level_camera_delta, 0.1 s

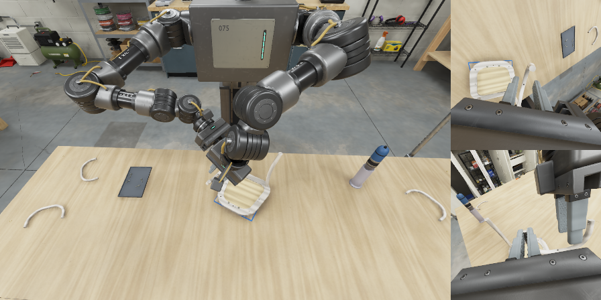R 18 485 419, 69 43 -58, -64 -2 -77, 7. L -33 497 356, -35 90 26, -69 -44 58, 30. Base. Camera 713, -1 74 67, 100 2 0

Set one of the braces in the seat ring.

R500500500500500500493 L498505501500501500500 B500500500
